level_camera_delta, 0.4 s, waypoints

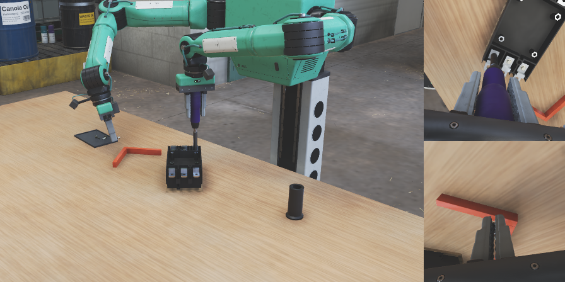R -322 654 1679, 27 95 -14, -24 21 95, 4. L -45 528 1577, 1 100 0, -96 1 -29, 35. Camera 1479, 0 37 93, 100 -1 0

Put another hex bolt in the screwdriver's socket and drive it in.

R537501449501528478497 L503502501499500501466
